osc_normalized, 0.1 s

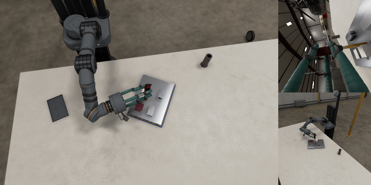R 573 371 168, -26 97 1, 48 14 -87, 45. Base. Camera 935 288 1002, -40 4 -92, 14 99 -2

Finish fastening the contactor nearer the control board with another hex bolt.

[0.002, 0.005, -0.004, 0.000, 0.000, 0.000, 0.53, 0.000, 0.000, 0.000]
